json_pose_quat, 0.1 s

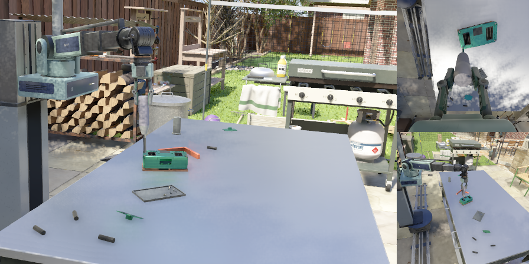R 599 -400 265, 6 -3 -100, 99 16 6, 37. Base. Camera 1145 -2028 555, -20 95 -23, 98 21 5
{"arm": {"position": [0.599, -0.400, 0.265], "rotation": [0.033, 0.649, 0.760, 0.009], "gripper": 0.037}, "base": [0.000, 0.000, 0.000]}

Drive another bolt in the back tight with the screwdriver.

{"arm": {"position": [0.591, -0.392, 0.264], "rotation": [0.045, 0.648, 0.760, 0.014], "gripper": 0.001}}
